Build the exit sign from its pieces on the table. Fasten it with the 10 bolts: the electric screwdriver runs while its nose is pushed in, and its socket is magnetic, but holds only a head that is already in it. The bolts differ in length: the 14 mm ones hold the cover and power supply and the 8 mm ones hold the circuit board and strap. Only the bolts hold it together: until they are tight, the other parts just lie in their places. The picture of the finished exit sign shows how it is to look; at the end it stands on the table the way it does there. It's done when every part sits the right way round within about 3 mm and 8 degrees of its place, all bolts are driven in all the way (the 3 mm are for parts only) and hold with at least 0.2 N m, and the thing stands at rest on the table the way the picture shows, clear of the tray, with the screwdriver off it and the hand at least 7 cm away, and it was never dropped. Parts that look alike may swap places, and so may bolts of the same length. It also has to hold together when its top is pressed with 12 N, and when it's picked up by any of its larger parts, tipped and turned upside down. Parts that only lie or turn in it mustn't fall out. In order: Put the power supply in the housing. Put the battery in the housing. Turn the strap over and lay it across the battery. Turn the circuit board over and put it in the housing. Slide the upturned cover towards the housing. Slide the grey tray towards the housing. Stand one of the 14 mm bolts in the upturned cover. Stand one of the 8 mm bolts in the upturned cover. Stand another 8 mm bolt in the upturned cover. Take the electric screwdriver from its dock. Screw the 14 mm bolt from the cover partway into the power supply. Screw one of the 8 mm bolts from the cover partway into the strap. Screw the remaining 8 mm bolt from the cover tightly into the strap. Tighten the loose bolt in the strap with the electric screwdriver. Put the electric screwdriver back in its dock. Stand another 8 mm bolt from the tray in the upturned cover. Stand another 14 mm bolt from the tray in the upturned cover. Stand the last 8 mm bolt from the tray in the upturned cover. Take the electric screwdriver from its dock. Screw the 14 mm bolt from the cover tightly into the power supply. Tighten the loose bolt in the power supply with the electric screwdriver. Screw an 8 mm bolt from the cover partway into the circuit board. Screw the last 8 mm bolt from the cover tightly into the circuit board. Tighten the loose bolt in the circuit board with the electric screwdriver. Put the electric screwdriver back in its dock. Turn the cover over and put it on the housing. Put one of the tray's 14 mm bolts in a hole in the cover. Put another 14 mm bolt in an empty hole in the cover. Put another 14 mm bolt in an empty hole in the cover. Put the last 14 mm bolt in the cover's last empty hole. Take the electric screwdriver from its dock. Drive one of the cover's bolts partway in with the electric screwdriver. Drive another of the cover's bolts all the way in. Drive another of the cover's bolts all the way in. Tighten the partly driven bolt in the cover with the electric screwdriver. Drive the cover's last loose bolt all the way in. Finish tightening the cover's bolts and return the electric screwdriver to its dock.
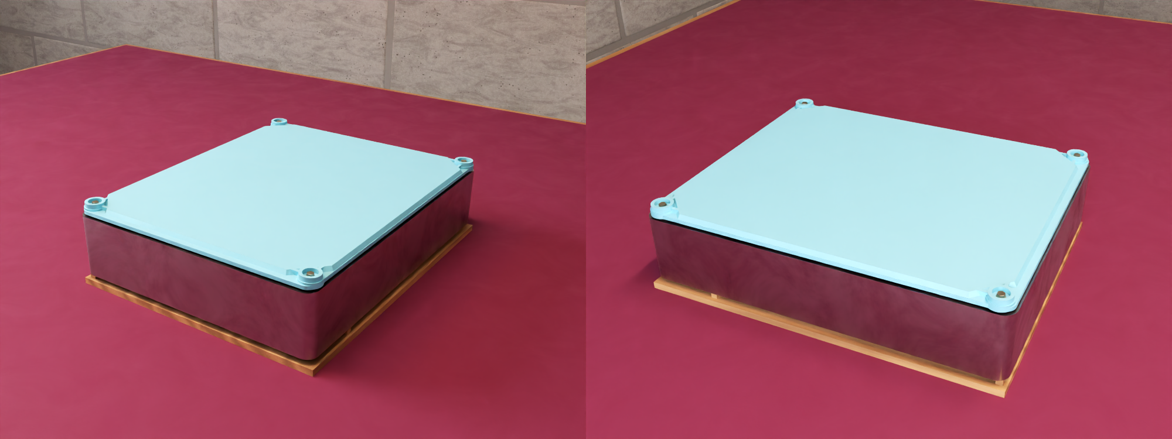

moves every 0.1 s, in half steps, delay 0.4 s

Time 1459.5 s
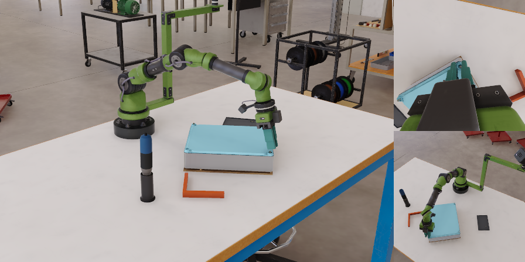C523 R568674627522597487458497409013e491610676

R520500602493492489500
R522496602493492489505
R520496602493494489500
R518500603493494489500
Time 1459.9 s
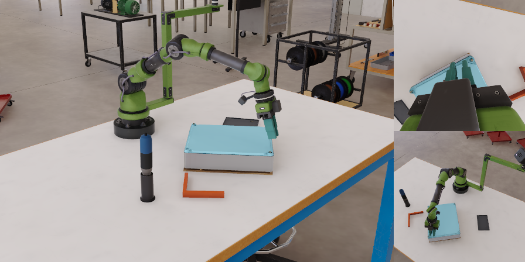C523 R571671641528595484461496408016e486598684

R516500601493492489500
R513496598495492489500
R507494599495492487500
R502496602495492487500
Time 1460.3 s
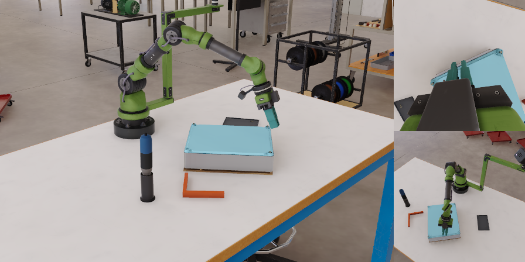C523 R576671663536591480465494406011e484590695

R495496606497490486500
R486494606499490486500
R480494606500490484500
R476496605502490483500
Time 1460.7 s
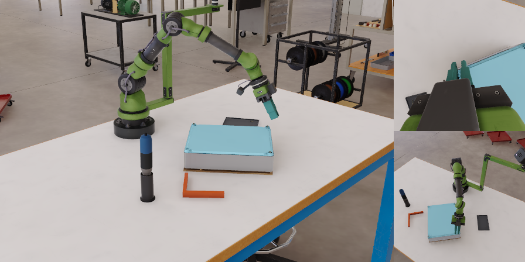C523 R578670685546586479470492405011e482585707

R475496603502490483500
R475496603503492485500e471486552
R475498603503492485500e473490543
R474502599501492485500
